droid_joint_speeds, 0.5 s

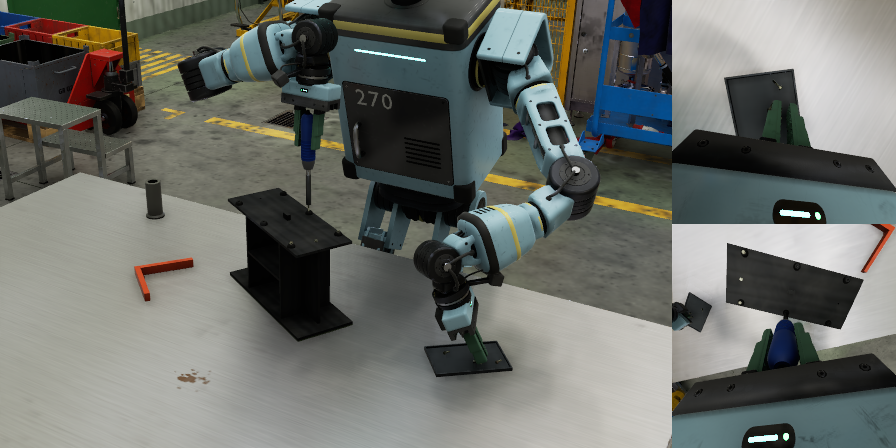R joints 99 18 -66 113 84 -114 93, 397 -46 350, 14 -1 -99, -5 -100 0, 29. L joints 68 42 -74 81 50 -97 148, 466 379 27, -14 42 -90, 95 32 0, 10. Torso joints 480. Base. Camera 1841 858 966, -78 -45 -42, -50 86 1

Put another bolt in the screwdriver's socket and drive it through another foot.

[-0.05, -0.03, 0.06, 0.01, -0.04, -0.06, 0.01, 1.00, 0.00, 0.00, 0.00, 0.00, 0.00, 0.00, 0.00, 0.91, 0.000, 0.000, 0.000, 0.000]
